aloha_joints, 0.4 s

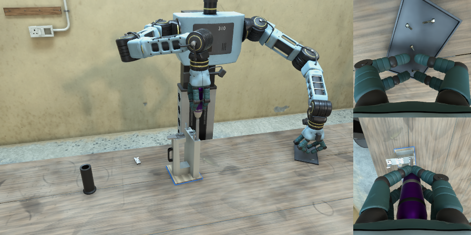R joints 86 40 -75 88 86 -101 48, 522 -186 317, 0 2 -100, 100 0 0, 0, tips 20 -6 129, 19 5 131, -19 10 129, -19 -11 130. L joints 51 49 -76 73 -109 69 104, 489 340 21, -3 1 -100, 17 98 0, 6, tips 19 11 109, 19 -11 109, -19 -11 109, -19 11 109. Torso joints 759. Base. Camera 1327 -441 709, -87 19 -46, 22 98 0
[0.889, 0.864, -1.320, 1.271, -1.908, 1.208, 1.812, 0.05, 0.019, 0.011, 0.109, 0.019, -0.011, 0.109, -0.019, -0.011, 0.109, -0.019, 0.011, 0.109, 1.493, 0.696, -1.307, 1.544, 1.509, -1.771, 0.836, 0.00, 0.020, -0.006, 0.129, 0.019, 0.005, 0.131, -0.019, 0.010, 0.129, -0.019, -0.011, 0.130, 0.759, 0.000, 0.000, 0.000]

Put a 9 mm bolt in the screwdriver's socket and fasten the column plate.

[0.861, 0.848, -1.311, 1.225, -1.910, 1.172, 1.904, 0.06, 0.019, 0.011, 0.109, 0.019, -0.011, 0.109, -0.019, -0.011, 0.109, -0.019, 0.010, 0.109, 1.507, 0.689, -1.301, 1.537, 1.517, -1.791, 0.838, 0.00, 0.019, 0.001, 0.126, 0.019, -0.010, 0.123, -0.019, -0.002, 0.124, -0.019, 0.003, 0.124, 0.758, 0.000, 0.000, 0.000]
